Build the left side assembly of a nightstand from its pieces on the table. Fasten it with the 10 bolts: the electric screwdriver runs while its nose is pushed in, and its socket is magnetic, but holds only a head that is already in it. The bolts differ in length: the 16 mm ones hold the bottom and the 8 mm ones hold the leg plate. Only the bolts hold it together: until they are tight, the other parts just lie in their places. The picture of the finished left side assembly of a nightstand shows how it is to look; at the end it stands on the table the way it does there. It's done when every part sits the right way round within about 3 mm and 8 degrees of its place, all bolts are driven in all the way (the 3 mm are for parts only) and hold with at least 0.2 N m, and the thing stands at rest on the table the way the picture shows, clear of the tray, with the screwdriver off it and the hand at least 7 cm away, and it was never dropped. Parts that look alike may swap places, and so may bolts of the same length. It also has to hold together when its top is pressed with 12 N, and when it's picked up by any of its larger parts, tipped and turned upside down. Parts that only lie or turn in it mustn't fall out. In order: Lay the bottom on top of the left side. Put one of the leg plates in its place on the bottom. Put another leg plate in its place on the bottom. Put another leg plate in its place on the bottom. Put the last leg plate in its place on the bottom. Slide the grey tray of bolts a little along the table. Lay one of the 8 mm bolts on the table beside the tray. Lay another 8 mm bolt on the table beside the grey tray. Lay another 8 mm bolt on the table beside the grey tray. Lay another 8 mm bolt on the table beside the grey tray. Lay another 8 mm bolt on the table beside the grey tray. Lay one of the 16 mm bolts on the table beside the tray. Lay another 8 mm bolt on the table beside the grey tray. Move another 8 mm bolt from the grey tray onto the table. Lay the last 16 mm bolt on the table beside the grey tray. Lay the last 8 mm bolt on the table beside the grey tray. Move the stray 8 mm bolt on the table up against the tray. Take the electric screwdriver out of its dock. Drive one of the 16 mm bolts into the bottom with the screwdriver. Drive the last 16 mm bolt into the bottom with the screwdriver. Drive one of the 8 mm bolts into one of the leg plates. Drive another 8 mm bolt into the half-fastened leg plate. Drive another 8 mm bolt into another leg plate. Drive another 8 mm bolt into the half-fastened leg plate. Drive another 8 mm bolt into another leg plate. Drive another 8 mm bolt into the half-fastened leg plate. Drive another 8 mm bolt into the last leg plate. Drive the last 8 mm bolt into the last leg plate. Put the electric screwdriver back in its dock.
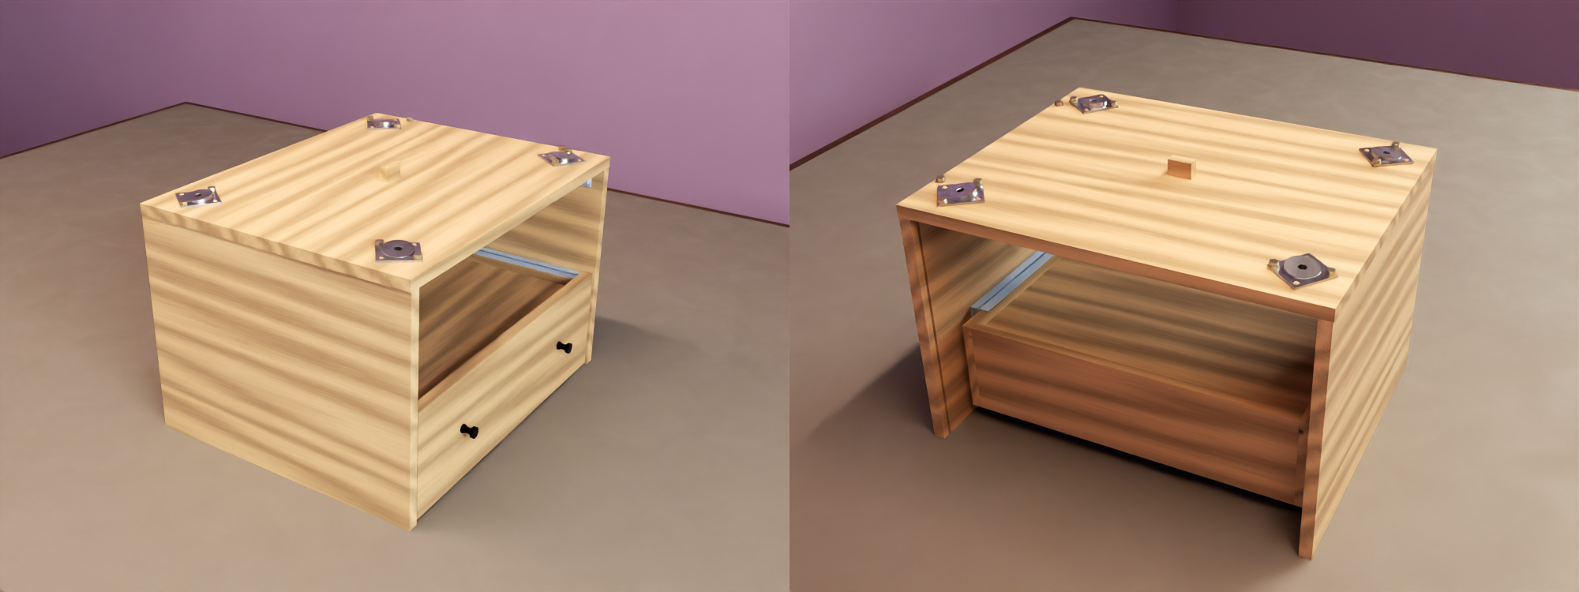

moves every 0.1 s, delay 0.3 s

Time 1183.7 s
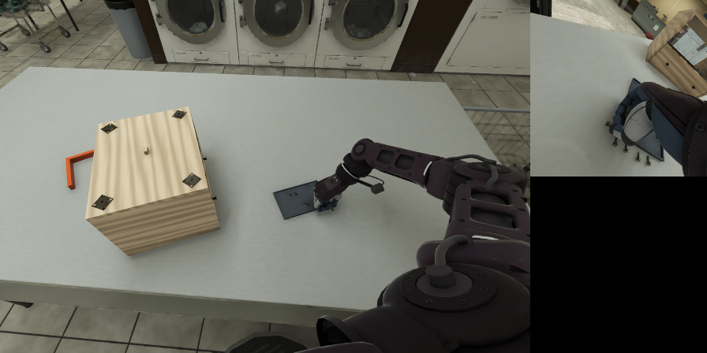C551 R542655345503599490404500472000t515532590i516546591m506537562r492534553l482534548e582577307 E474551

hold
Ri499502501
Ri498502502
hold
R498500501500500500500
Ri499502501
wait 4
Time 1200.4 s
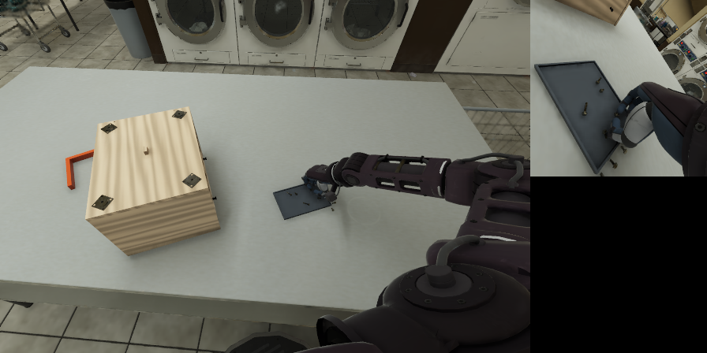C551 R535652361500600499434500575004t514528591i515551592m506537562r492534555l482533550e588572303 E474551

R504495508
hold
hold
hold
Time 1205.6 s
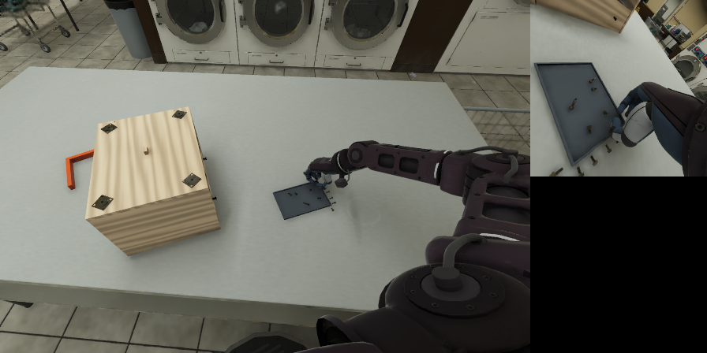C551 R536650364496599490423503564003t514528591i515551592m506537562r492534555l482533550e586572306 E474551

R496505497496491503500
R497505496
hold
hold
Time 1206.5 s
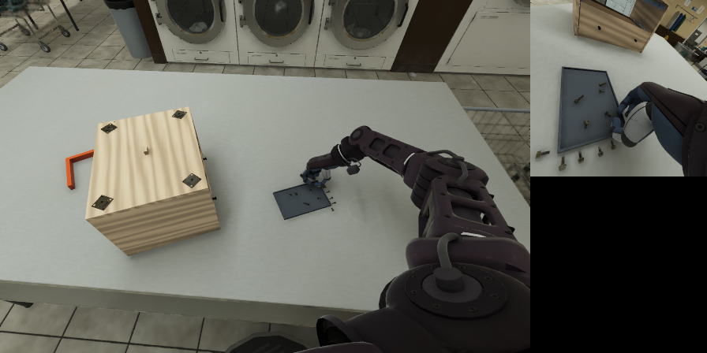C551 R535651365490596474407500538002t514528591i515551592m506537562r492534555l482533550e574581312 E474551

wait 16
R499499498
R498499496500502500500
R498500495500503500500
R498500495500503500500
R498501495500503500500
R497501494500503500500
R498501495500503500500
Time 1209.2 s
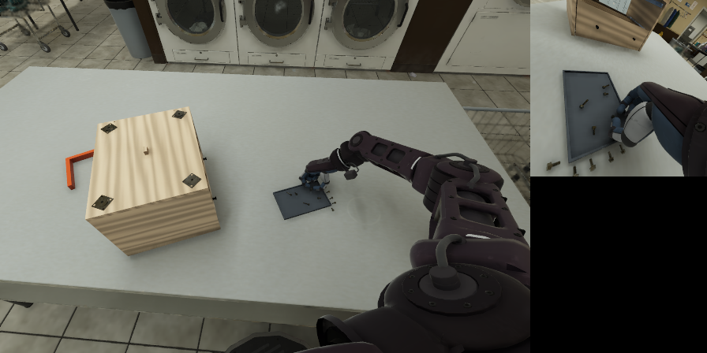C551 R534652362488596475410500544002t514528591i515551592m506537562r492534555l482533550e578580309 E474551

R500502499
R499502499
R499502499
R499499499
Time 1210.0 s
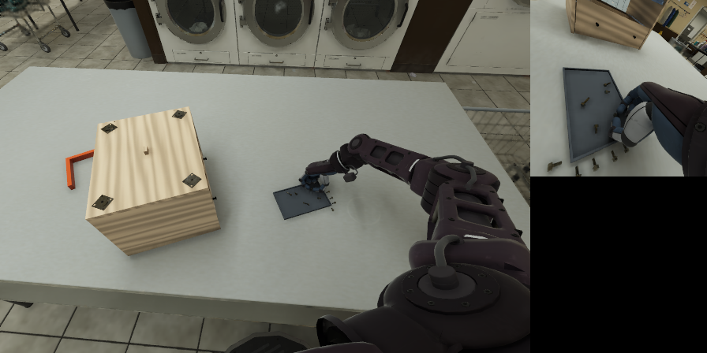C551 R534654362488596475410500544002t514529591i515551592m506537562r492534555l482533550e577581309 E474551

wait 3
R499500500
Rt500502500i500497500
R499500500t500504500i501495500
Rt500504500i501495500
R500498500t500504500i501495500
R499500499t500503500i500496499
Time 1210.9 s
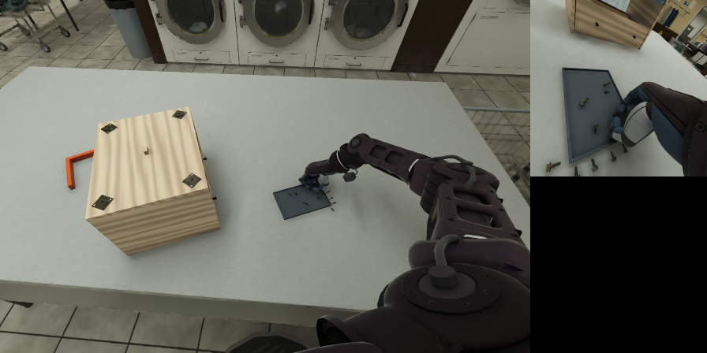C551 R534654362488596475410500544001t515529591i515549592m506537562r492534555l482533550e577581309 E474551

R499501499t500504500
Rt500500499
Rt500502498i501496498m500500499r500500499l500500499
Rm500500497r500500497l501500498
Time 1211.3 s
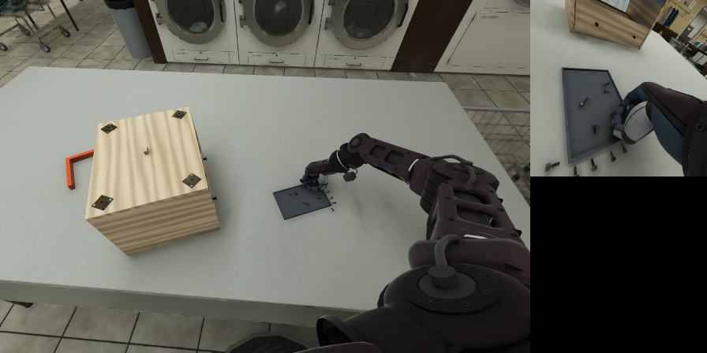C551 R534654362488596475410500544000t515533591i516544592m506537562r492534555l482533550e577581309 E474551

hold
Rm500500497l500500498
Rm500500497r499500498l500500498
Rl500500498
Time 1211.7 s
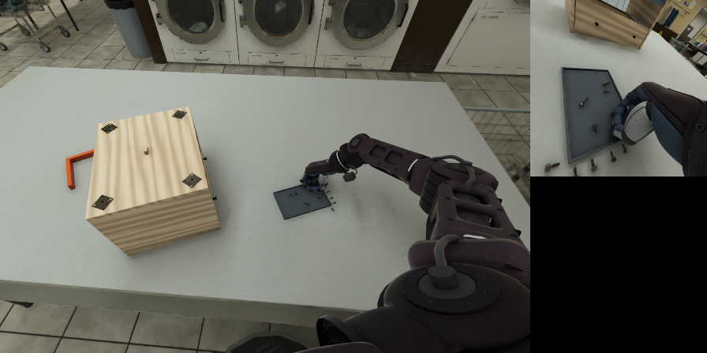C551 R534654362488596475410500544000t515533590i516544592m506537560r492534553l482533548e576581309 E474551

Rm500500498r500501498
Rl500501499e497517492
Rr500501499l500501499
R501497499
R501494500
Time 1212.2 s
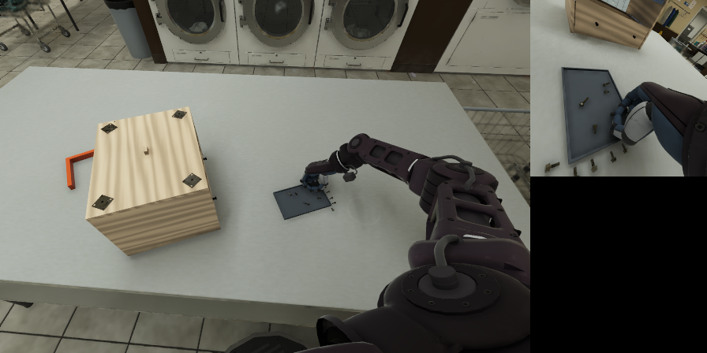C551 R534654362488596475410500544000t514533590i516543592m506537556r492534550l482533546e576581310 E474551

R501493501
R501493503
R502492506
R503493507t501503499
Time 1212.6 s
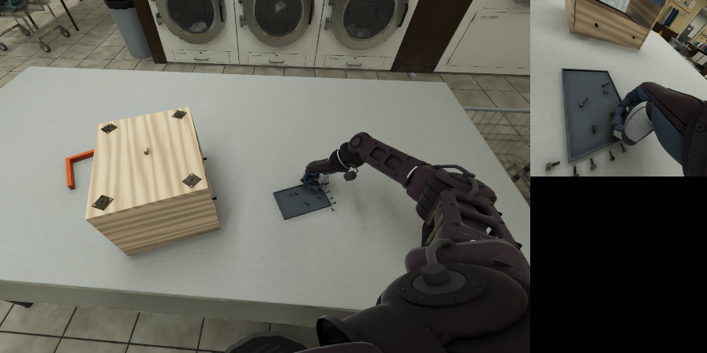C551 R534653362488596475410500544000t514533590i516543592m506537556r492535550l482534545e576585307 E474551

R502496505
R500498501
Rt500504498
hold
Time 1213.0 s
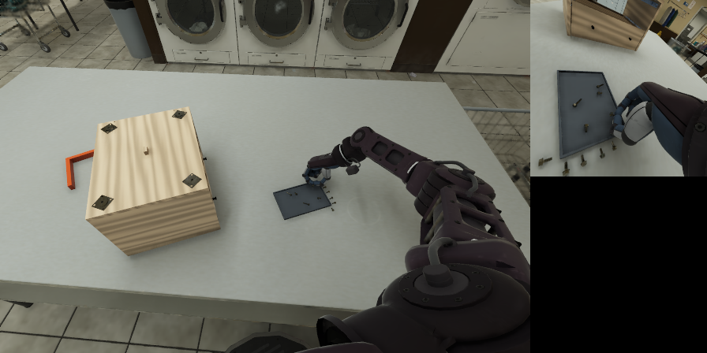C551 R535650365488596475410500544000t515533590i516543592m506537556r492535550l482534545e576584308 E474551

hold
hold
hold
hold
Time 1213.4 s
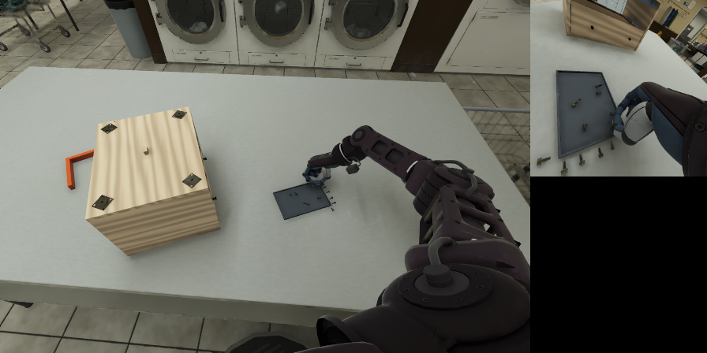C551 R535650365488596475410500544000t514533590i516543592m506537556r492535550l482534545e575584309 E474551

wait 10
Rt501503499
hold
hold
Rt501504498
hold
hold
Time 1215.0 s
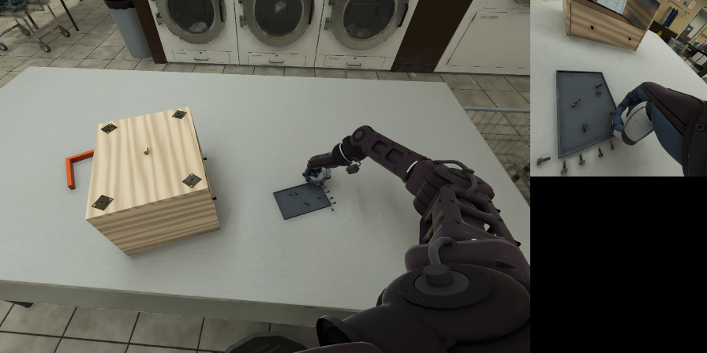C551 R535650365488596475410500544000t515533591i516543592m506537556r492535550l482534545e575584309 E474551

hold
hold
hold
hold
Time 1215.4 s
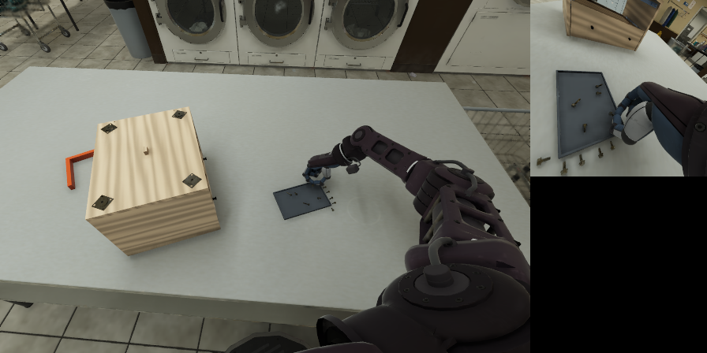C551 R535650365488596475410500544000t515533591i516543592m506537556r492535550l482534545e575584309 E474551

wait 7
R496499495500495500500
R489499490501488500500
R486499486502483500500
R486499484502481499500
R489499482501480499500
R493500481500480499500
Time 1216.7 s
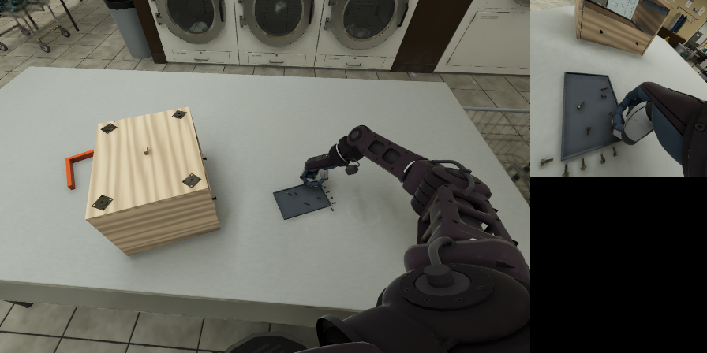C551 R532650363491596474406500534000t515533591i516543592m506537556r492535550l482534545e575584309 E474551

R499500480500480500500t500503498i500497498
R504499478500481500500e503496501
R509499477499482500500
R513500477498483500500e508491500
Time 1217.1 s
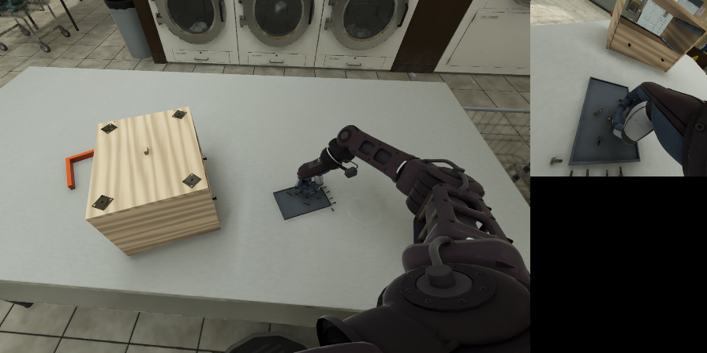C551 R530650355499597474400501505000t515534590i516543592m506537556r492535550l482534545e573585310 E474551

R515502479498486500500
R513503483498489500500e506492501
R508505489498494500500
R503507496499498500500
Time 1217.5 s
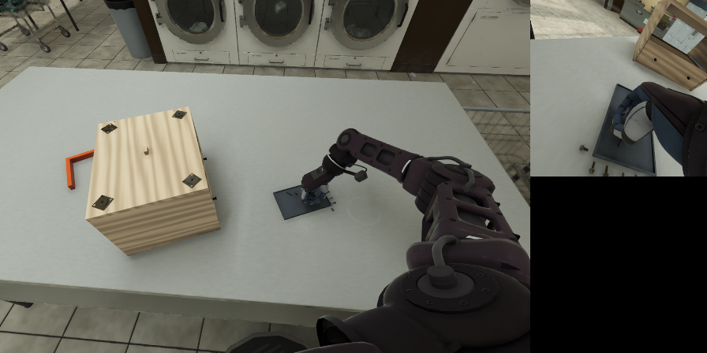C551 R534650346506596474402500480000t515534590i516543591m506537556r492535550l482534545e576582310 E474551

R500508499e494502503
R500508500
R499505500
hold
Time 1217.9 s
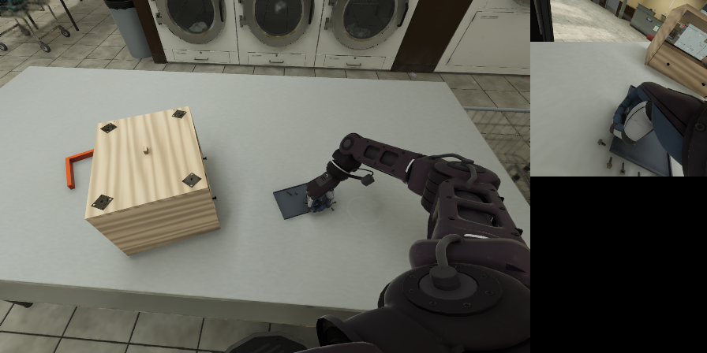C551 R538653343508596472404500472000t515534590i516543591m506537556r492535550l482534545e577580310 E474551

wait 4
Rt500503499
Rt500502499i500499499m500500501r500500501l500500501
Rt500499500i500503500m500500504r500499504l500500502
Rt499497500i499505500r500500503l500499504
Ri499506501m499501503r500501503
Rt499496501i499505501m499500502r500500502
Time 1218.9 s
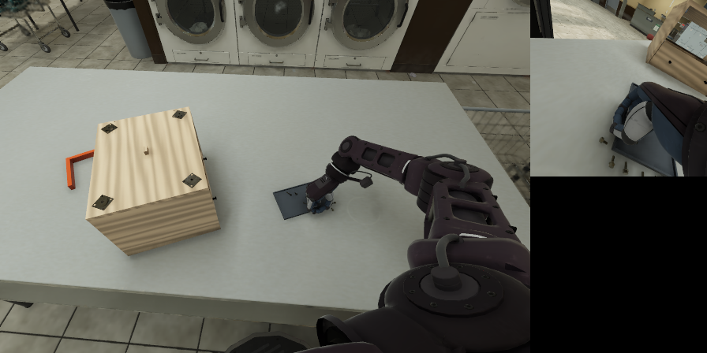C551 R538655343508596473404500472000t515534590i516543591m506537556r492535550l482534545e575581311 E474551

Ri499504501
Rm500500501l501500501
Ri500503501m500500501r500499501
hold
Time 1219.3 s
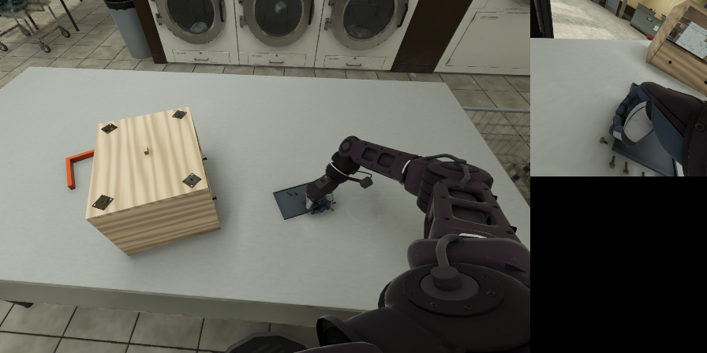C551 R538655343508596473404500472000t515531590i515547591m505537560r492535554l482533549e575581311 E474551

hold
Ri499501500
hold
Ri499500500
hold
Rt500504498i500496498r500500499l500500499
Rt500507497i501493497m500500497r500500497l500500498
Rt501508496i502492496
Rm500500497l500500498
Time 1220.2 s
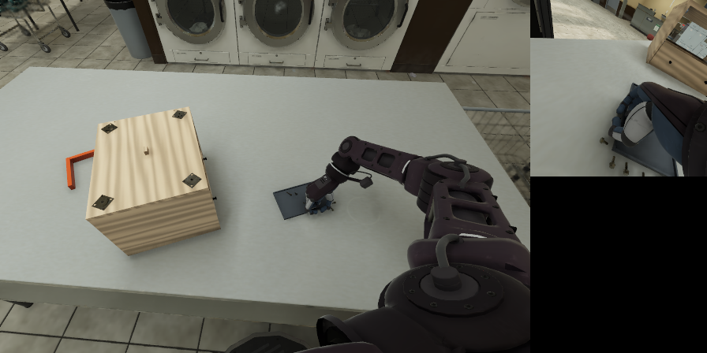C551 R538655343508596473404500472001t515530591i515550592m505537562r492534555l482533550e575581311 E474551

Rt500502500i500498500m500500497r500500498l501500498
Rt499495503i499504503m500500504r500500502l500500501
Rr500500502l500499502
Rt498494502i499505502m500500502l500500503
Rm500500501r500500502
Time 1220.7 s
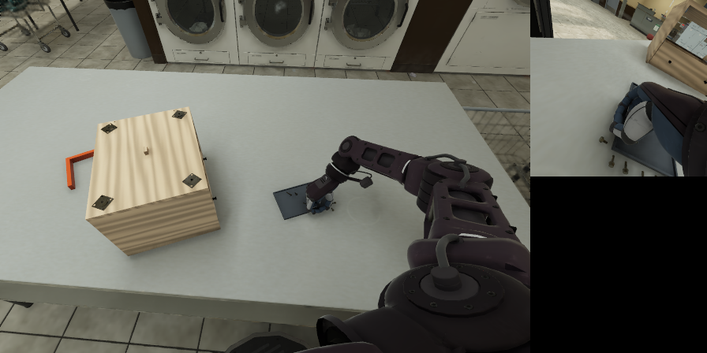C551 R538655343508596473404500472000t516535588i517544589m505537558r492534552l482533547e575581310 E474551

Rl500500501
Ri499502500
hold
hold
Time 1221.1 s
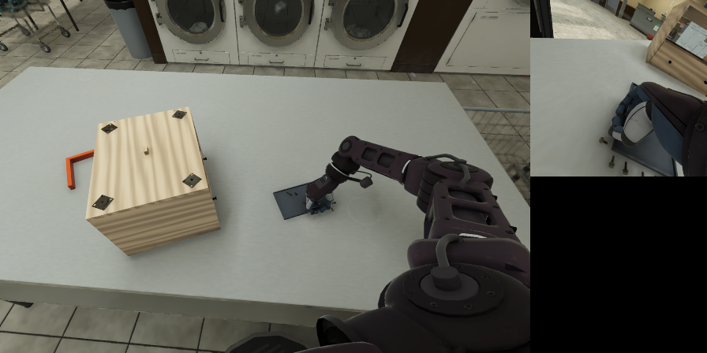C551 R538655343508596473404500472001t515529591i516548592m505537562r492533555l482533550e575581311 E474551

Rt499500500
Ri499501501
hold
Rt499501500
hold
hold
hold
Ri499500500
Rt500501500
Rt500501499
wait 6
Ri500499499
hold
hold
Rt499501501
hold
hold
Ri499500501
hold
hold
hold
Rt500500499
hold
Ri500499499
Rt499500499
hold
hold
Rt499500500
hold
hold
Rt499500501
hold
hold
Ri499500500
hold
hold
Rt500501500
hold
hold
Ri499500501
hold
Ri499501500
R500496500
R500492501t499498500i499502500
R499487505502505499500
R498483510504511499500t500498500i500501500
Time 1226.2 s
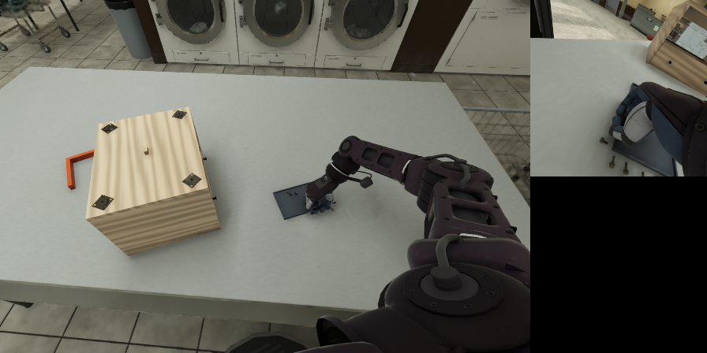C551 R538655343508596473404500472000t515531591i515549592m505537562r492533556l482533550e575581311 E474551

R498480517506518499500
R498478523507523499500
R497478525508526499500
R497479525509527499500
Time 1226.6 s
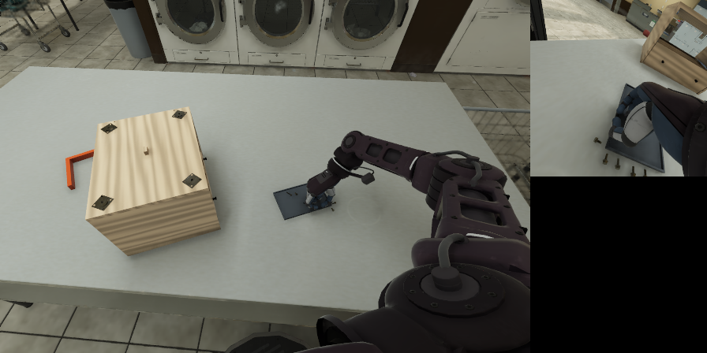C551 R538650345507597475402501479002t514529591i515550592m505537562r492533556l482533550e579578309 E474551

R497479524509526499500
R497479524509526498500
R496479525509527498500
R495481523509526499500
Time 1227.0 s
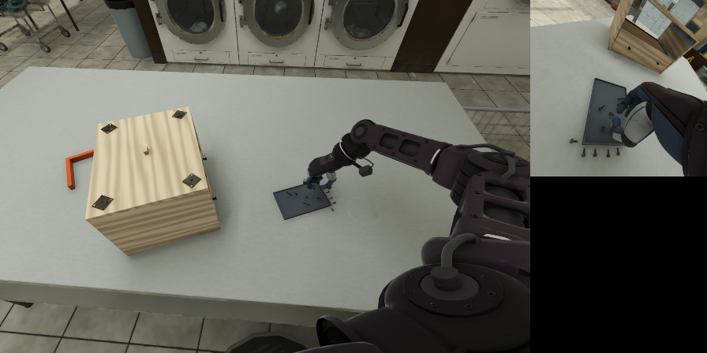C551 R536641356501599484401503515002t514529591i515550592m505537562r492533556l482533550e585572307 E474551

R495487515506516500500
R497495505502506500500
R499499500
hold
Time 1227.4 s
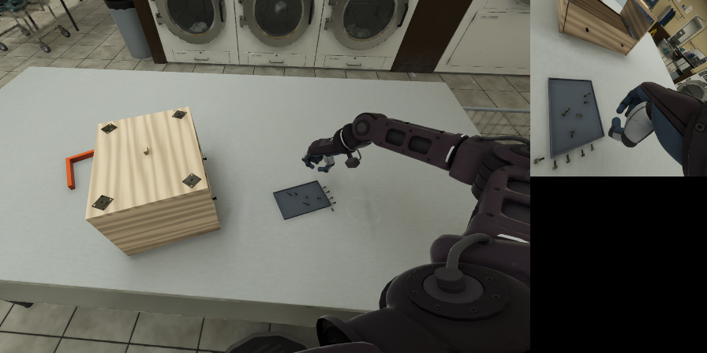C551 R534633367500600497414501551002t514529591i515550592m505537562r492533556l482533550e589566305 E474551

hold
hold
hold
hold
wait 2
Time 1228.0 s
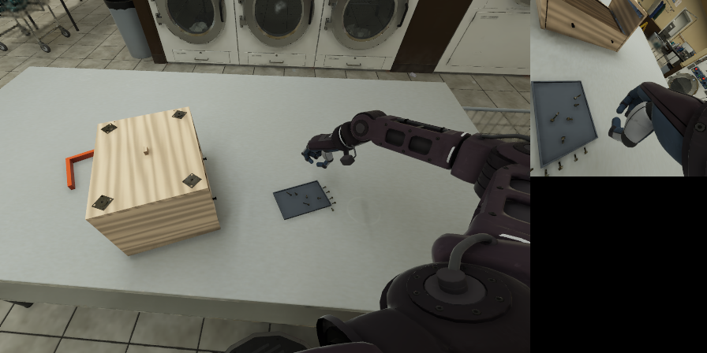C551 R534632368500600499417500556002t514529591i515550592m505537562r492533556l482533550e589566305 E474551

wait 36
R499500499501501500500
R503506495500509501500
R508514489499520502500
R510518485498526503500
R509519483498527504500
R508519483498527504500
R508520483498527504500
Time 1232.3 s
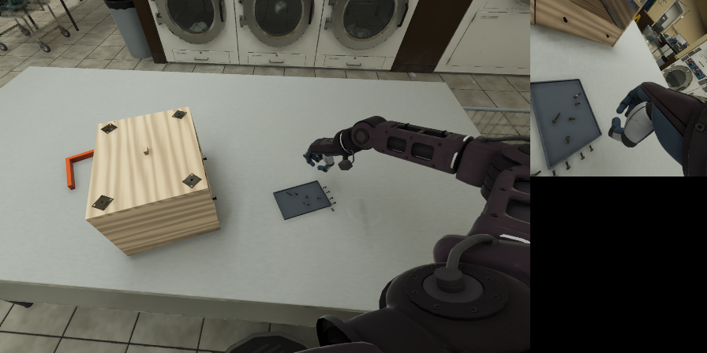C551 R536635367499600499426500567002t514529591i515550592m505537562r492533556l482533550e591565303 E474551

R509520484498527503500
R509520484498527503500
R506518487499522503500e500508497
R502516492500514502500
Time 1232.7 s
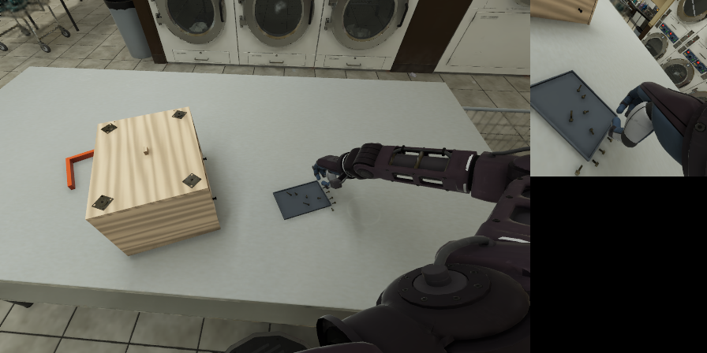C551 R539643360492600497456499590002t514529591i515550592m505537562r492533556l482533550e594565299 E474551

R499510497500507501500
hold
hold
hold
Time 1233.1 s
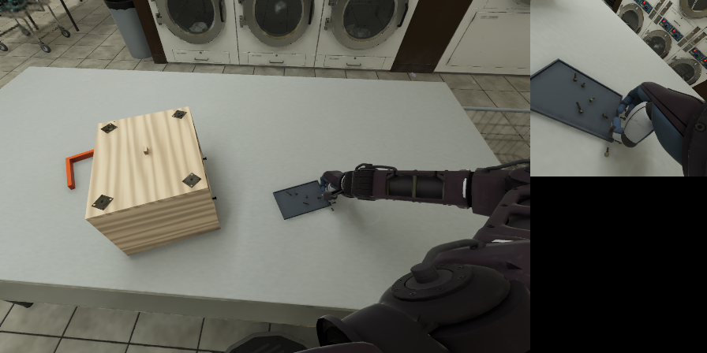C551 R542650355487599499485499599002t514529591i515550592m505537562r492533556l482533550e594568297 E474551

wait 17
R498500499
R496501499500499500500
R494501499500498500500
R494500499500498500500
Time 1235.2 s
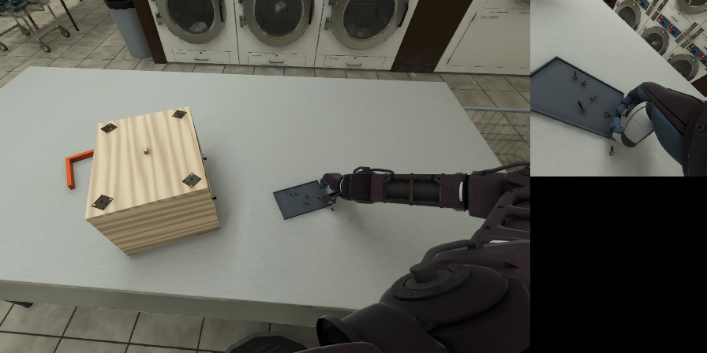C551 R542651355487599499487500599002t514529591i515550592m505537562r492533556l482533550e594569297 E474551

R494500499
R496501499500499499500
R498502499
R499503499
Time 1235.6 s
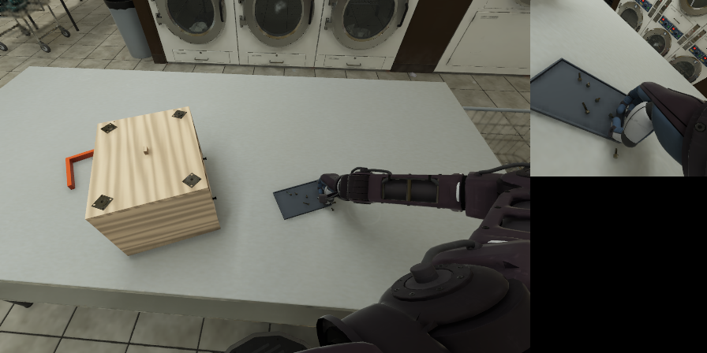C551 R540652355487599498485500599002t514529591i515550592m505537562r492533556l482533550e593570298 E474551

R500503499
R500503500
R499503500
R499503499
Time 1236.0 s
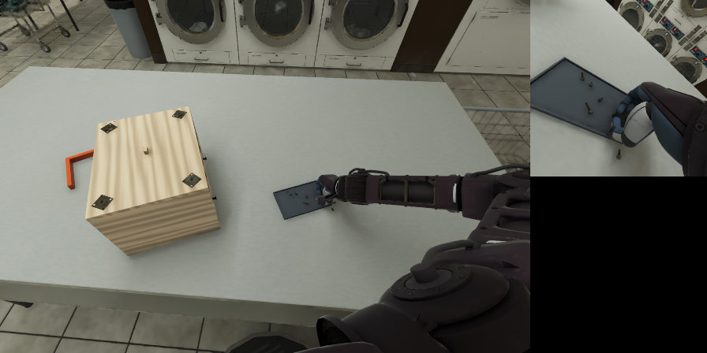C551 R539653355488599498485500599002t514529591i515550592m505537562r492533556l482533550e593571298 E474551

hold
R499499500
R499499500
hold
hold
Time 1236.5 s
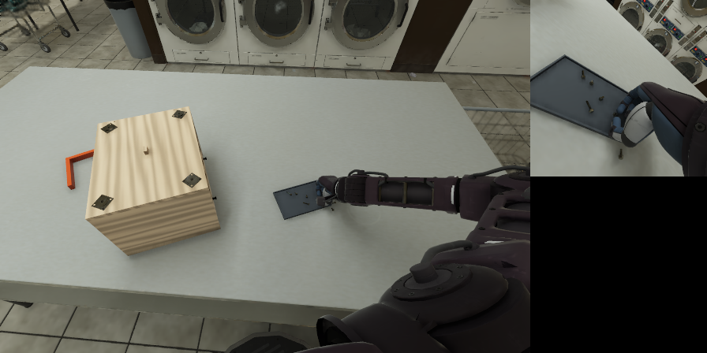C551 R539654355488599498485500599001t514529590i515550592m505537562r492533556l482533550e593572298 E474551

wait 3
R500500499
R500500498500500501500
Rt500505500i500495500
R499501499
R499501499t500505500i501495500
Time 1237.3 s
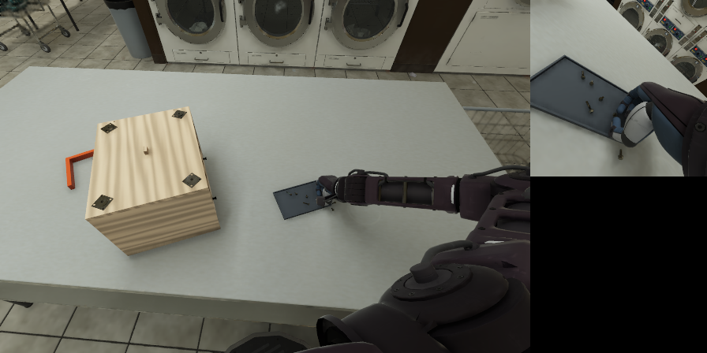C551 R539654355488599498485500599002t514529591i515550592m505537562r492533556l482533550e593572298 E474551

Rt500503500i501495500
Rt500503500
Rt500501499i500498499r500500499l500500499
Rt501502498i500498498m500500498r500500498l500500498
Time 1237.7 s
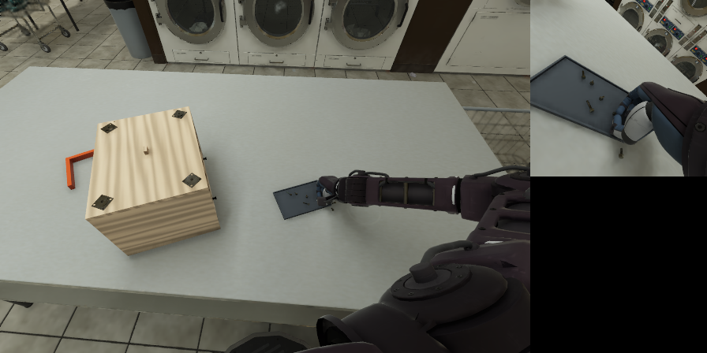C551 R539654354487599498485500599000t514534591i516546592m505537562r492533556l482533550e593572298 E474551

Rm500500497r500500497
Rt501503498i501497498l501500498
Rm500500497r500500498l501500498
Rr500500498
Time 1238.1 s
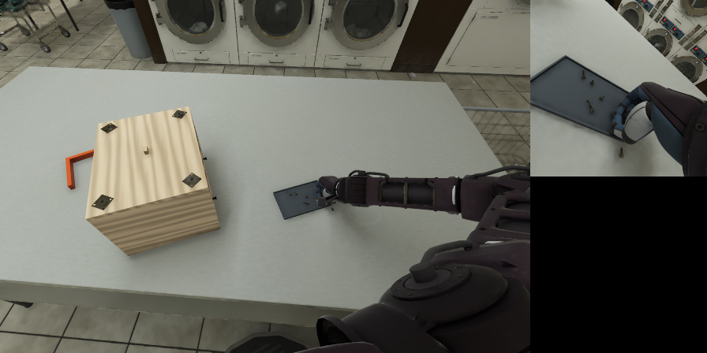C551 R539654354487599498485500599000t514534590i516544592m505537562r492533555l482533549e593572298 E474551

Ri500497499m500500497l500500498
Rr500501498
Rl500501499e502507494
hold
R500498499t500503499r499501499l500501499
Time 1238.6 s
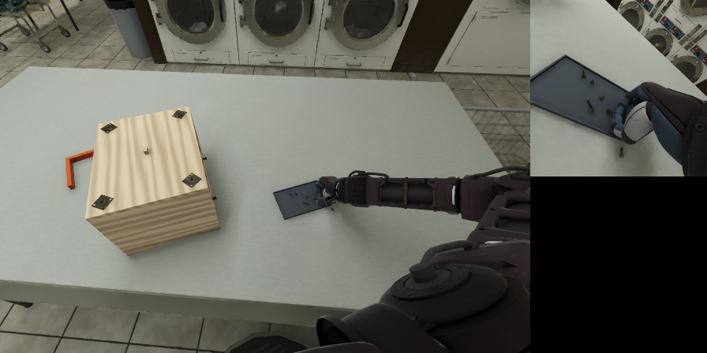C551 R539654354487599498485500599000t515535590i516543591m505537557r492533551l482533546e593572298 E474551

R500493499
hold
R501494500
R504494501
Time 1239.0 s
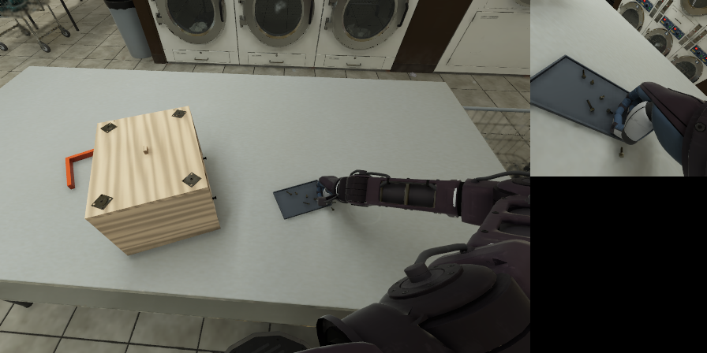C551 R539654354487599498485500599000t515534590i516543591m505537556r492534550l482534545e593573296 E474551

R507492501
R506494501
hold
R500499500
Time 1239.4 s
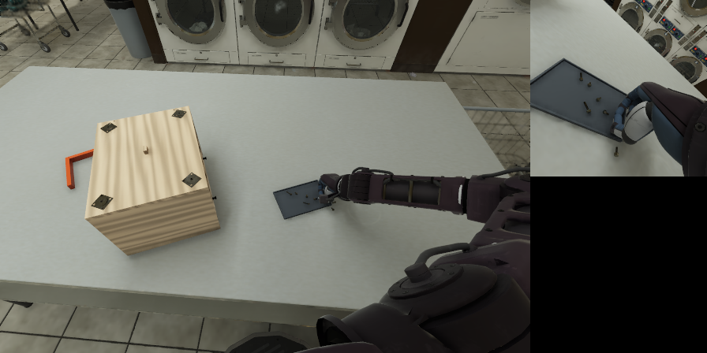C551 R540651354487599498485500599000t515535590i516543592m505537556r491535549l482534545e594571296 E474551

hold
hold
hold
hold
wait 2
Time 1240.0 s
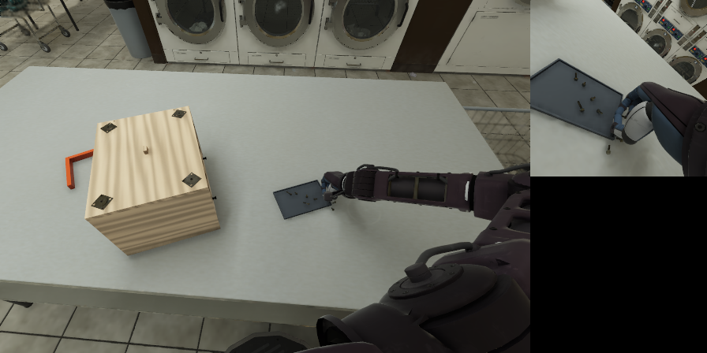C551 R542649355487599498485500599000t515535590i516543592m505537556r491535549l482534545e595569296 E474551

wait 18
R500498499
R503496500t500500499i500501499m500500502r500500502l500500501
R505495500t500496500i499505500m500500504r501498503l501498503
R503497500t500494500i499507500r500499505l500499505
hold
Rm500500502r500501503l500500502
hold
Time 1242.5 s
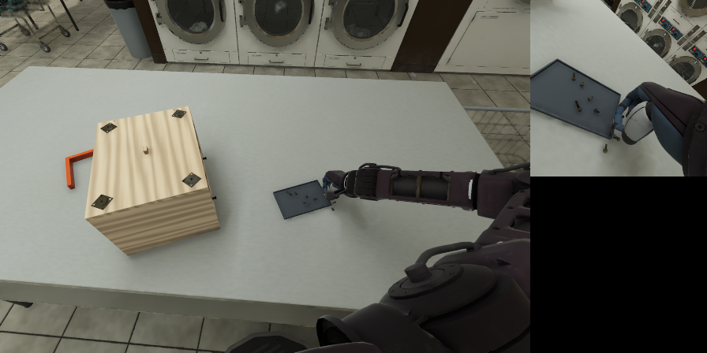C551 R543648355487599498485500599000t514534590i516545591m505536558r492534551l482534546e596567296 E474551

Rm500500502r500500501
hold
hold
hold
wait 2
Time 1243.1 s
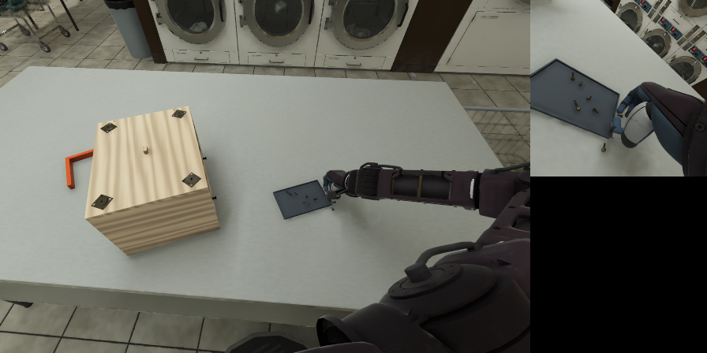C551 R543648355487599498485500599002t514528590i515551592m505536562r492534556l482533550e596567296 E474551

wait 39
R499500500500497500500
R496500500501487498500
R492500500502477497500t500499500
R491500501502473497500
R491500501502472497500i500501500
R491500501502472496500
